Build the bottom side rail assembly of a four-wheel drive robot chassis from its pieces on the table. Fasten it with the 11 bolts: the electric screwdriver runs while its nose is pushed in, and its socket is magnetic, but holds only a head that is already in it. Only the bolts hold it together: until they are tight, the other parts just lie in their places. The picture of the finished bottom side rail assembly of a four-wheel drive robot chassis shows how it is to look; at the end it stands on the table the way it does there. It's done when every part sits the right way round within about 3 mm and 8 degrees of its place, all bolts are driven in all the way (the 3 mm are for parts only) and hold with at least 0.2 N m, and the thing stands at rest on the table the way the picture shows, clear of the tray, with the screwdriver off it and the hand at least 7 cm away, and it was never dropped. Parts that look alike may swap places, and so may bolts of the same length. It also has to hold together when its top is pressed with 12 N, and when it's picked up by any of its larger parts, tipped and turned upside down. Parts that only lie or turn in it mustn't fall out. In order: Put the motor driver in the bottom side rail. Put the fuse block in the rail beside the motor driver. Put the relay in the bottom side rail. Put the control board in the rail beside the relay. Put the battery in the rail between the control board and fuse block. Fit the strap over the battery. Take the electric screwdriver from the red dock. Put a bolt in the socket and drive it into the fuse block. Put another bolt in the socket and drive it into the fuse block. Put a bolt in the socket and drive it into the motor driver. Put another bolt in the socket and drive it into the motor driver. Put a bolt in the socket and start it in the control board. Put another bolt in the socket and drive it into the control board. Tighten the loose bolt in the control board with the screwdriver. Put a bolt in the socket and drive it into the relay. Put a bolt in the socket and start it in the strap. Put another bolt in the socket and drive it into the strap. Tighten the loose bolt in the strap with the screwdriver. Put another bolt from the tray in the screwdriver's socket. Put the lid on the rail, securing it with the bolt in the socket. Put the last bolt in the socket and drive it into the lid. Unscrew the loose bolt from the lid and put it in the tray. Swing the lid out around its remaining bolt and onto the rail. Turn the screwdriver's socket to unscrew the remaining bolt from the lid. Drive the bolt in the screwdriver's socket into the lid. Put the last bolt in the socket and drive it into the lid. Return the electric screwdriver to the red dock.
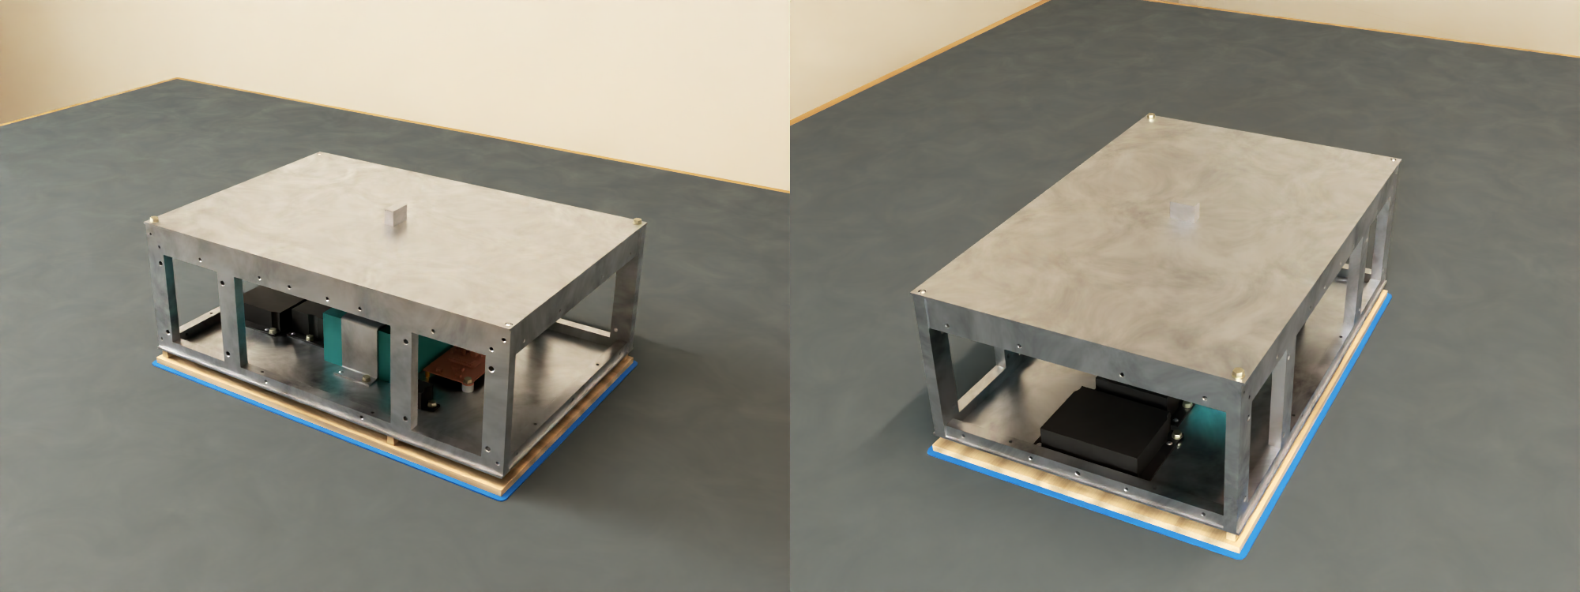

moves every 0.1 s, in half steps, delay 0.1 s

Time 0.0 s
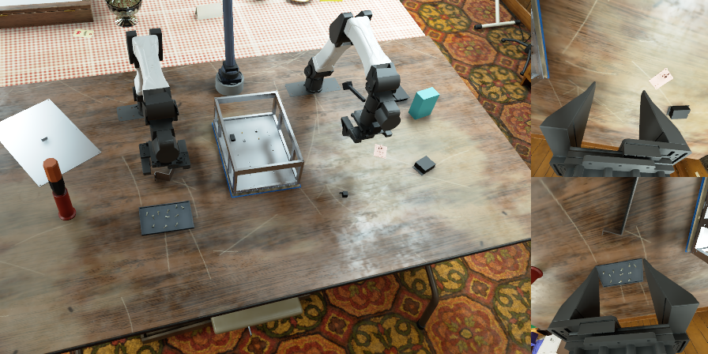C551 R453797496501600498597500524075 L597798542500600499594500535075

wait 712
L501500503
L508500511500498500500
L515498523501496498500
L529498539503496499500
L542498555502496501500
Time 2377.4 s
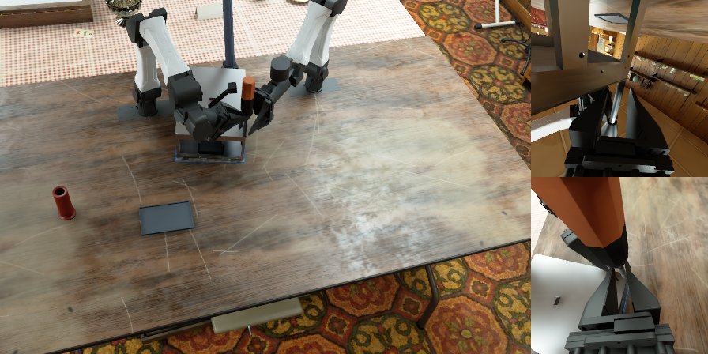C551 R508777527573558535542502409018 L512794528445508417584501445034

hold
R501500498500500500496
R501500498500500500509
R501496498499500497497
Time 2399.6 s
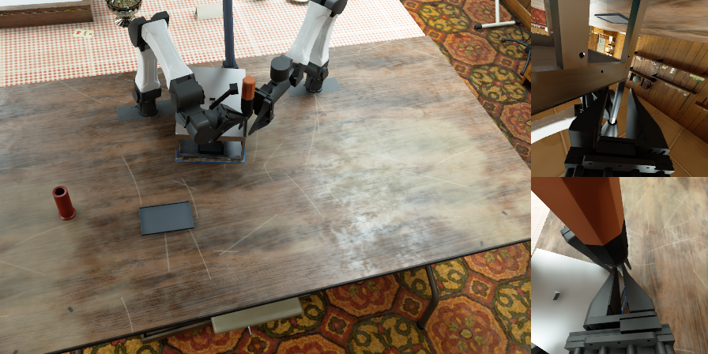C551 R508778527570560538546502411009 L512794528445508417584501445034

hold
hold
hold
R503496499501498498500
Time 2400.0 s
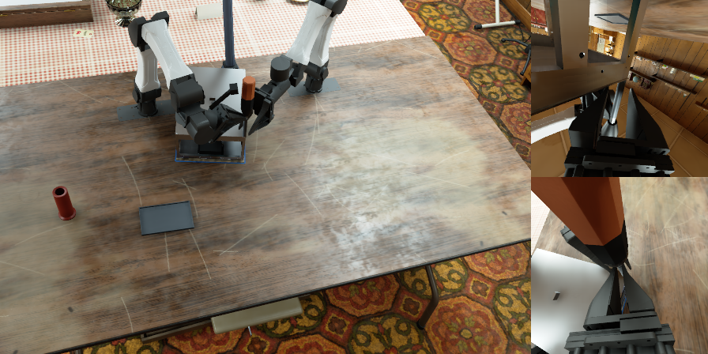C551 R508778527570560538546502411009 L512794528445508417584501445034

R503498499501492498500
R503496499503490499500
hold
hold
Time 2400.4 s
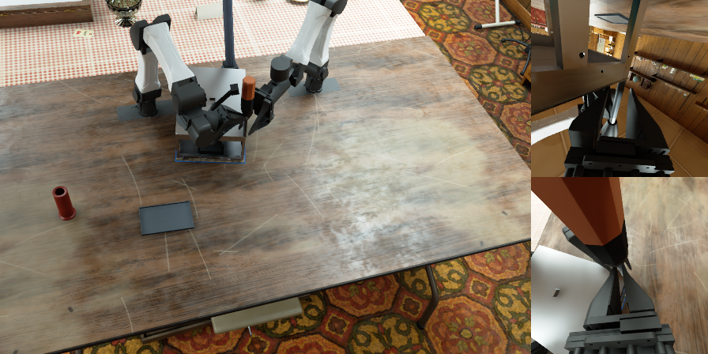C551 R508778527568560542551502414009 L512794528445508417584501445034

R503498499
hold
hold
hold
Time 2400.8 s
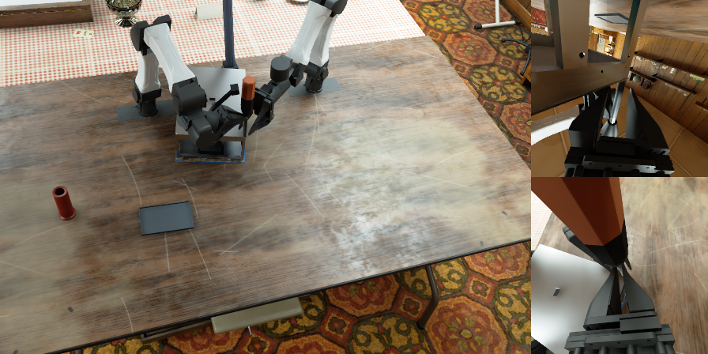C551 R508778527568560542551502414009 L512794528445508417584501445034

hold
hold
hold
R503498499501498498500
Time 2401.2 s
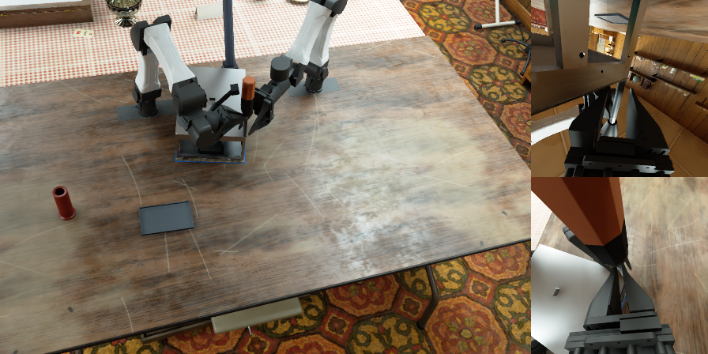C551 R508778527568560542551502414009 L512794528445508417584501445034

R501498498503492499500
R501496498503492499500
R503496499503494499500
hold
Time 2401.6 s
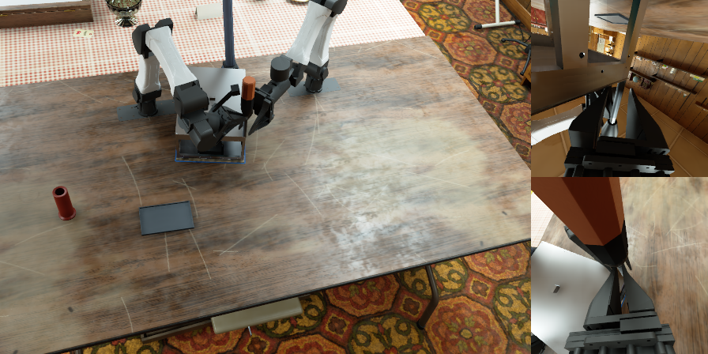C551 R508778526566560545555502417009 L512794528445508417584501445034

hold
hold
hold
hold
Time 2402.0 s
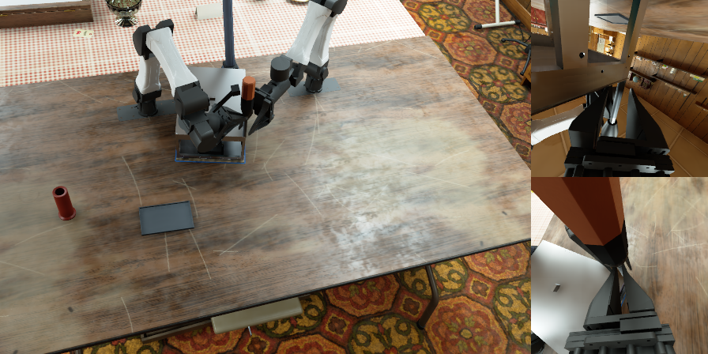C551 R508778526566560546556502417009 L512794528445508417584501445034

hold
hold
R503498499
hold
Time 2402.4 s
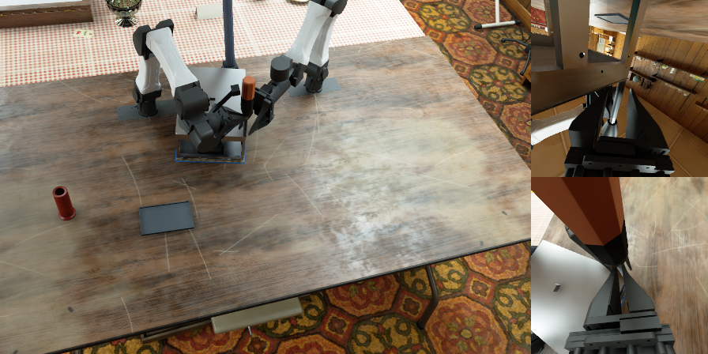C551 R508778526566560546556502417009 L512794528445508417584501445034

hold
hold
hold
hold
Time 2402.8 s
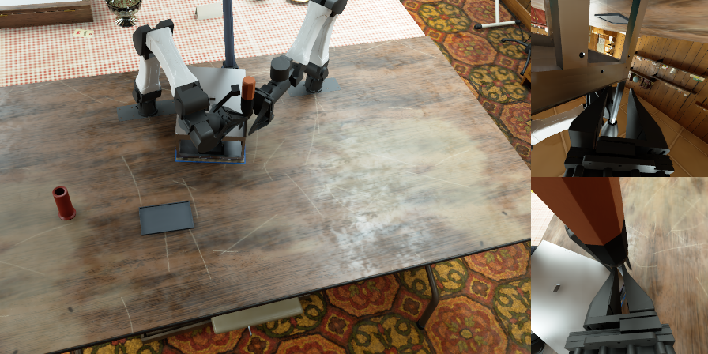C551 R508778526566560546556502417009 L512794528445508417584501445034

hold
hold
hold
hold
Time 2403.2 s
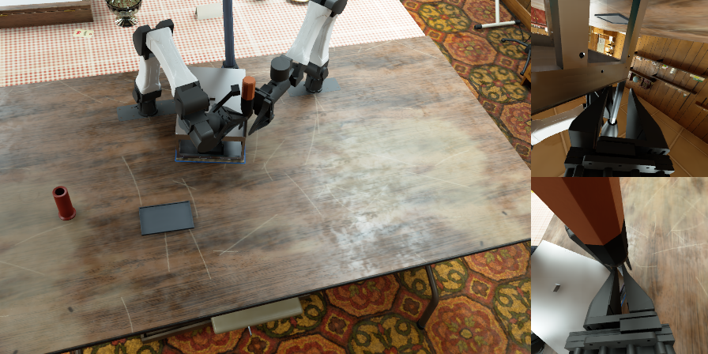C551 R508778526566560546556502417009 L512794528445508417584501445034

hold
hold
hold
hold
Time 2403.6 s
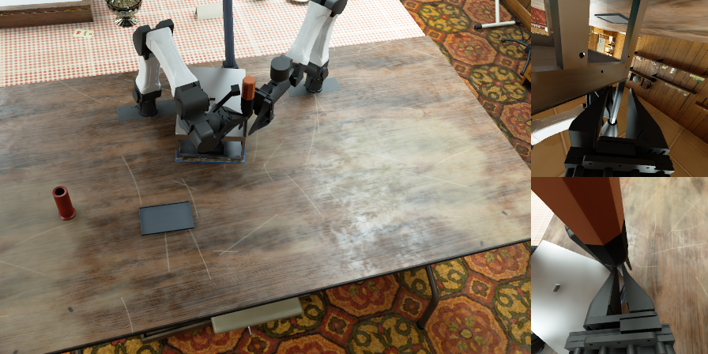C551 R508778526566560546556502417009 L512794528445508417584501445034

hold
hold
hold
hold
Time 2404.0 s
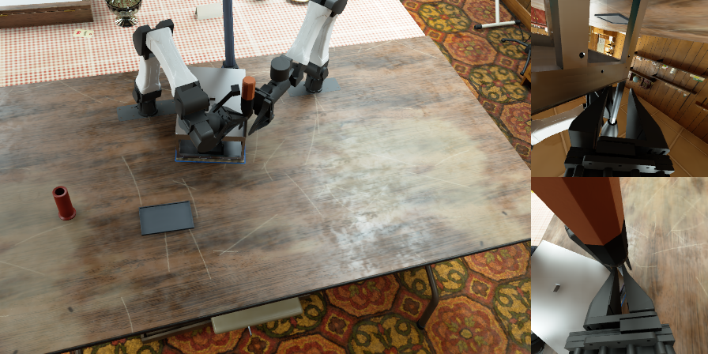C551 R508778526566560546556502417009 L512794528445508417584501445034

hold
hold
hold
hold
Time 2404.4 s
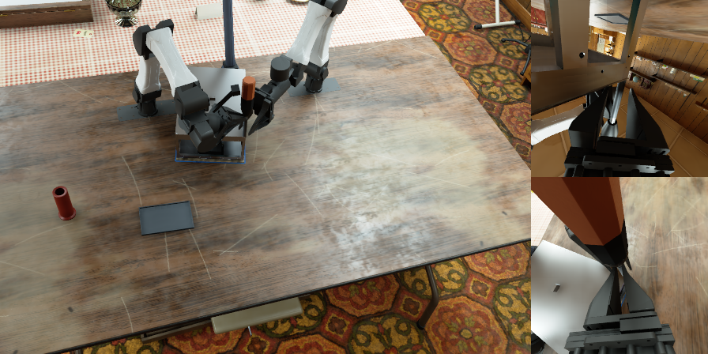C551 R508778526566560546556502417009 L512794528445508417584501445034

hold
hold
hold
hold
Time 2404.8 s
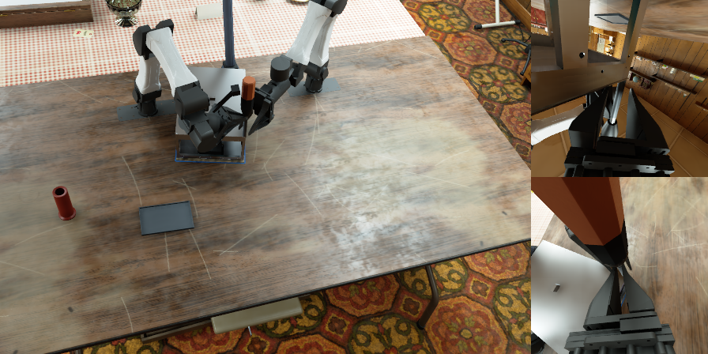C551 R508778526566560546556502417009 L512794528445508417584501445034

hold
hold
hold
hold
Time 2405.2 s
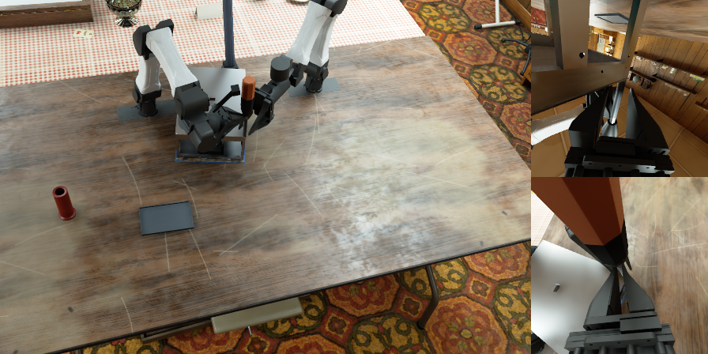C551 R508778526566560546556502417009 L512794528445508417584501445034

hold
hold
hold
hold
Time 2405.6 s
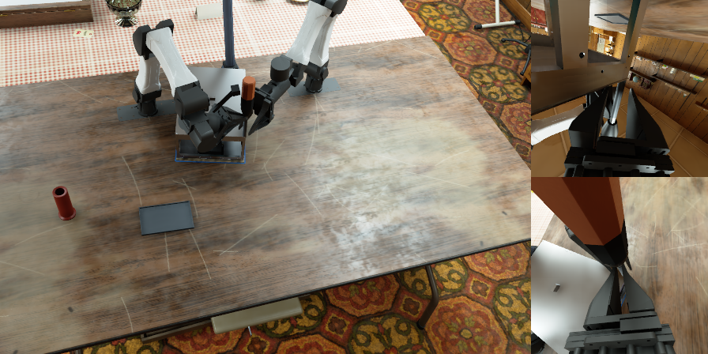C551 R508778526566560546556502417009 L512794528445508417584501445034

hold
hold
hold
hold
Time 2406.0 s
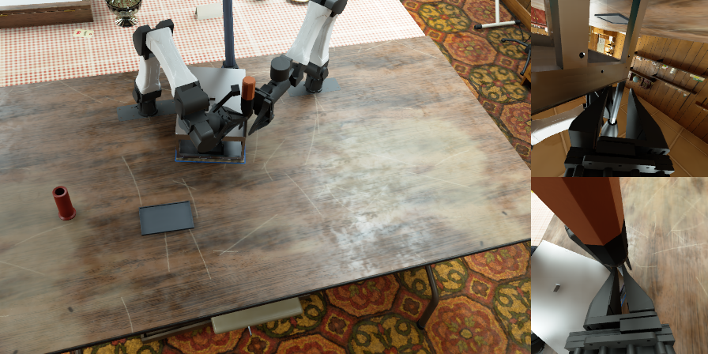C551 R508778526566560546556502417009 L512794528445508417584501445034

hold
hold
hold
hold
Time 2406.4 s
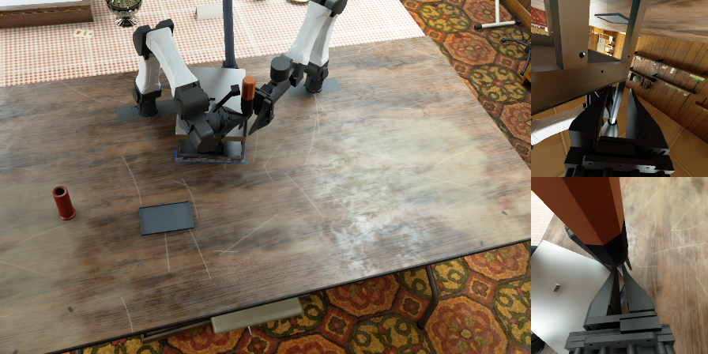C551 R508778526566560546556502417009 L512794528445508417584501445034

hold
hold
hold
R503498499503502499515
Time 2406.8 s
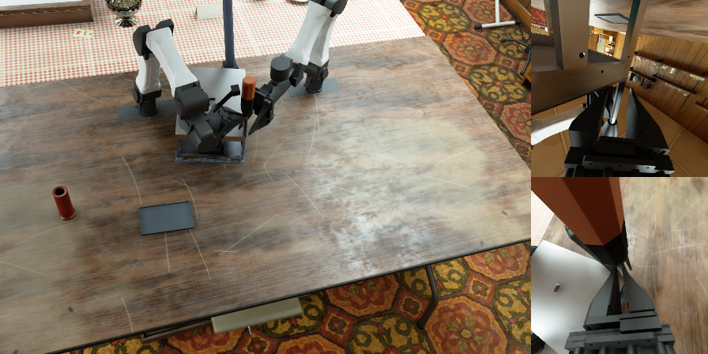C551 R508778526566560546556502417009 L512794528445508417584501445034

R503498499503502499513
hold
hold
hold
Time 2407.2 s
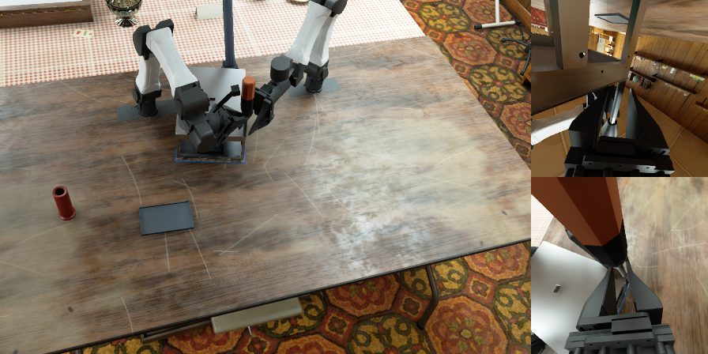C551 R508778526566559546555503417022 L512794528445508417584501445034

hold
hold
hold
hold
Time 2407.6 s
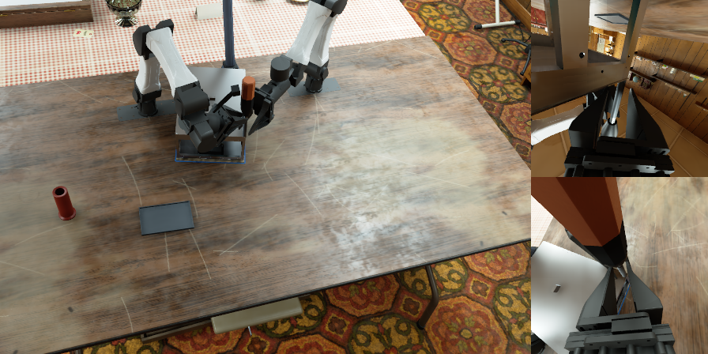C551 R508778526566559546555503417022 L512794528445508417584501445034

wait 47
R501498498
R498498495
R493500492
R479500487499500497500
R468502484496498496500
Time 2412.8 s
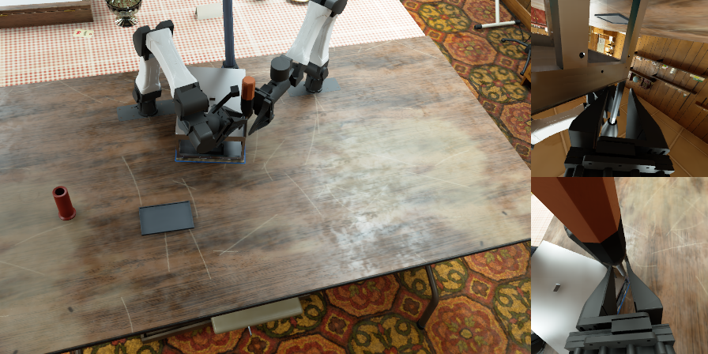C551 R507778525566559546555503417022 L512794528445508417584501445034

R454506484489496490500
R442512486484494487500
R435520492477492484500
R432526497471488483500
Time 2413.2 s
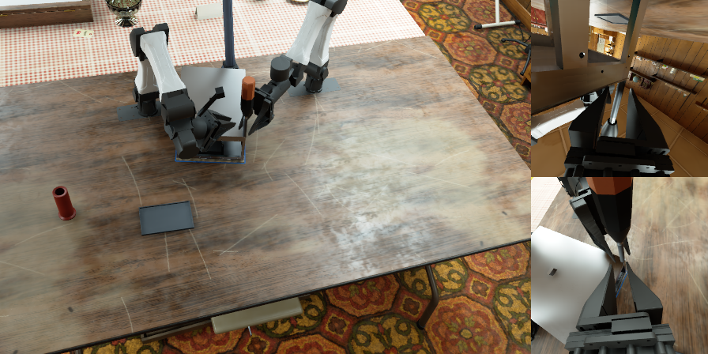C551 R499779523568559544557495418022 L512794528445508417584501445034

R434530502466488483500
R438530507462486486500
R445526508462486490500
R448524505461486494500
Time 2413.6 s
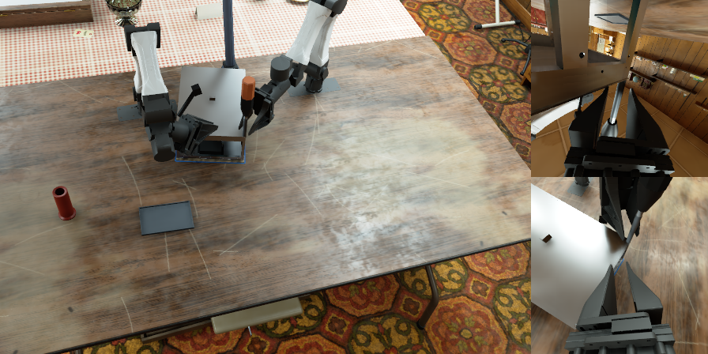C551 R485785523572561535561469428022 L512794528445508417584501445034

R453520501460486500500
R457516496462486505500
R462508490462486510500
R467502486462486512500
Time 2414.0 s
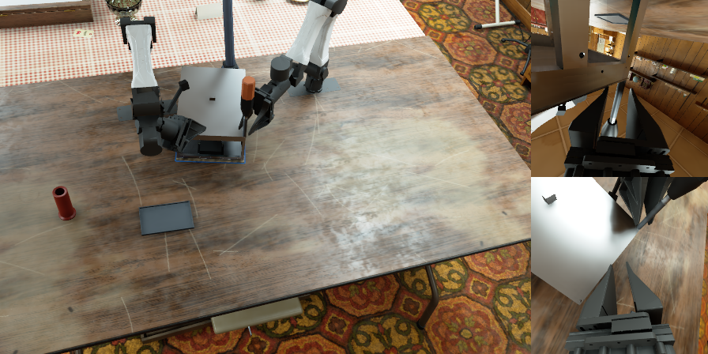C551 R477788523568569524568453444022 L512794528445508417584501445034

R471494478461486514500
R473488473462488517500
R479480471463490520500
R482474469463490520500
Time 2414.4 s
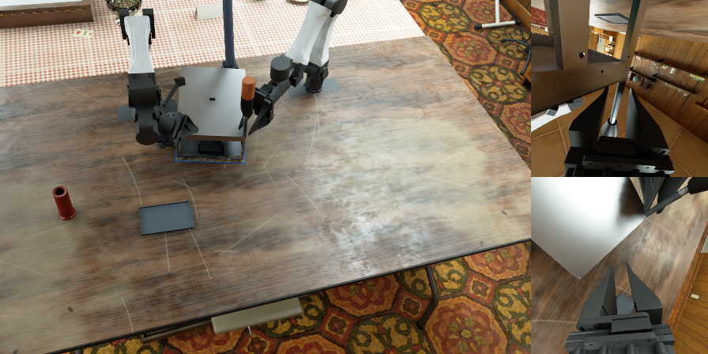C551 R472787519559580511577449462022 L512794528445508417584501445034

R487466469463490520500
R489460468463490520500
R491454469463490520500
R493450470463490520500
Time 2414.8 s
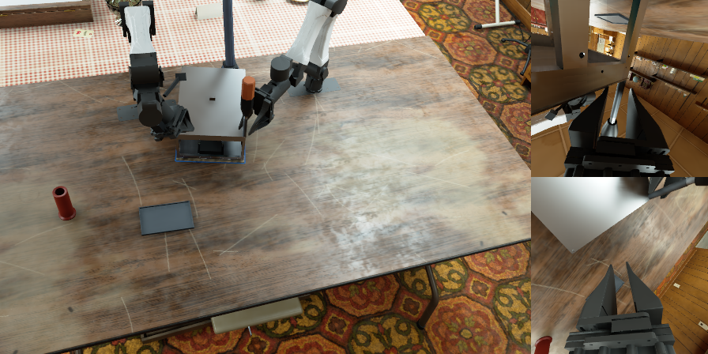C551 R469780513548588494585452478022 L512794528445508417584501445034

R493444474464490518500
R495440479464488518500
R497440487464484518500
R501442494466482519500
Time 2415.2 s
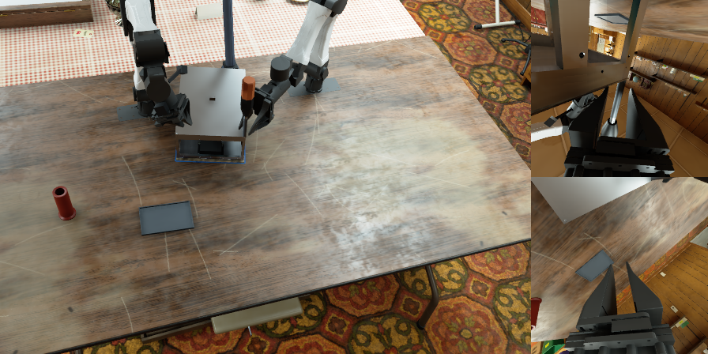C551 R469769509538589476591460495022 L512794528445508417584501445034

R504446500469480518500
R508450506470476516500
R512456513472472515500
R516464517476470517500
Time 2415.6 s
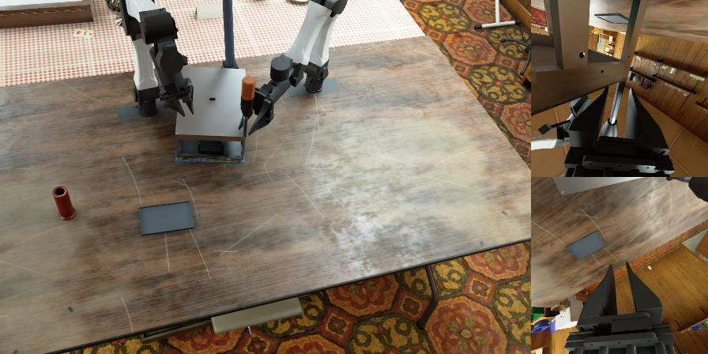C551 R470759509533587462595471516022 L512794528445508417584501445034

R518476522480468517500
R521484529483466516500
R525494535486464515500
R527500540488462514500
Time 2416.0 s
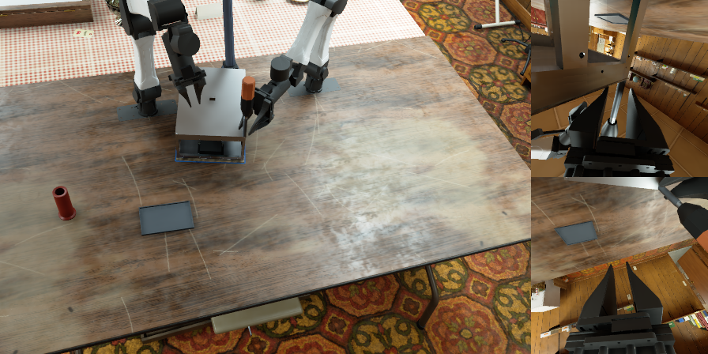C551 R475755514532585458591485539022 L512794528445508417584501445034

R528510543492460516500
R528516546495460515500
R526522547496462516500
R523526547497462514500
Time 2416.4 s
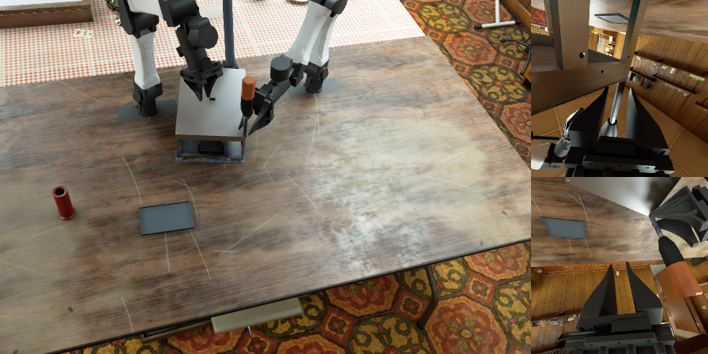C551 R480757522534586462579496562022 L512794528445508417584501445034

R522532549500460513500
R521536551500460513500
R517540556500460513500
R513540558502460514500
